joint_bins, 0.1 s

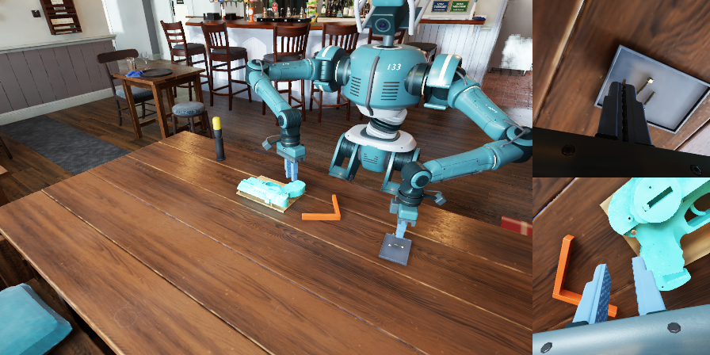R joints 95 35 -110 99 -88 68 86, 467 -131 885, 3 7 -100, -39 -92 -8, 24. L joints 60 52 -80 99 -110 78 -25, 446 254 795, 1 -1 -100, 95 31 0, 2. Torso joints 392. Base. Camera 1279 373 1443, -69 -52 -51, -59 80 -3

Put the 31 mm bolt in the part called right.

127 130 133 131 133 123 136 56 128 130 132 134 132 125 128 1 128 128 128 128
